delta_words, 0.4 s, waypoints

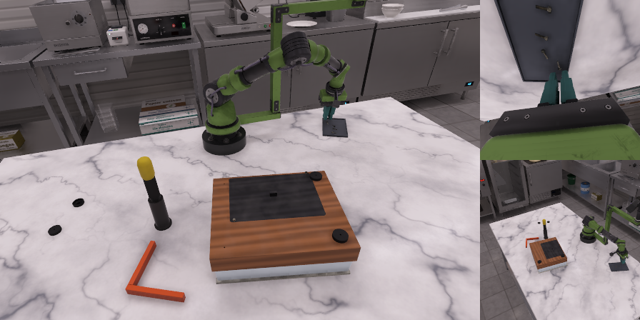R 339 561 1076, -1 97 25, -100 0 -4, 10. Camera 592, -3 58 81, 100 5 0

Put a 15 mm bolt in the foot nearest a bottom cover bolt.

R left 1 down 2 near 1 tipaway 4
